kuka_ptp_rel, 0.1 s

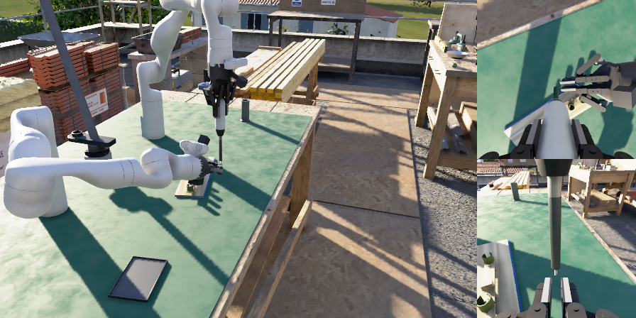R joints -48 90 -76 113 39 16 61, 513 -87 112, 16 91 -37, 98 -18 0, 10. L joints 37 42 -4 48 2 89 -21, 520 -49 293, 0 -1 -100, -34 -94 1, 32. Camera 958 -1223 702, -28 86 -42, 95 31 1

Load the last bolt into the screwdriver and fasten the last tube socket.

R: PTP_REL {A1 -1.63, A2 -1.52, A3 -0.12, A4 0.58, A5 -0.32, A6 1.48, A7 -0.26}
R: GRIP(15.0)
L: PTP_REL {A1 -0.15, A2 -1.11, A3 -0.07, A4 1.76, A5 -0.02, A6 -0.64, A7 0.01}
L: GRIP(0.0)
